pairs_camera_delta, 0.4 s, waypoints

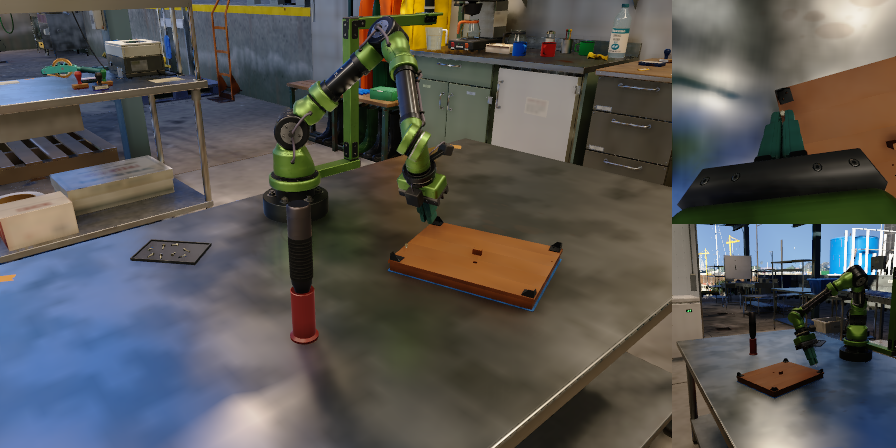R 209 -20 1206, 26 64 72, 80 28 -54, 6. Camera 534, -2 -91 -40

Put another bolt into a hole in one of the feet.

position x=+2 y=+0 z=+3 rotation rx=+0.0 ry=+0.0 rz=+0.1 grip=-6
